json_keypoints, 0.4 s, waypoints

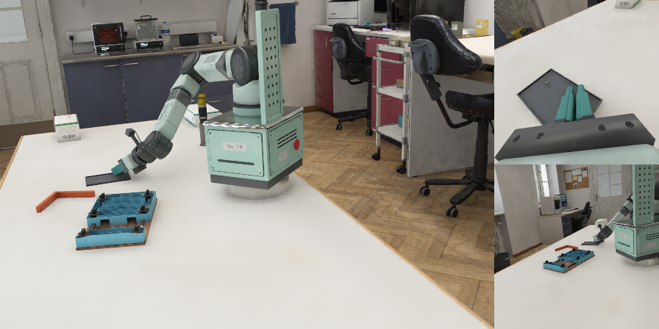R 530 47 782, 88 -1 -48, 2 -100 7, 8. Camera -783 1411 1347, 48 -83 -30, -87 -48 -6
{"arm": {"points": [424.7, 48.6, 839.2, 529.7, 61.1, 780.6, 530.3, 33.4, 782.5]}}

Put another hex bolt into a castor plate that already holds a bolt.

{"arm": {"points": [424.8, 48.5, 838.6, 529.6, 57.0, 779.9, 530.1, 37.1, 781.3]}}
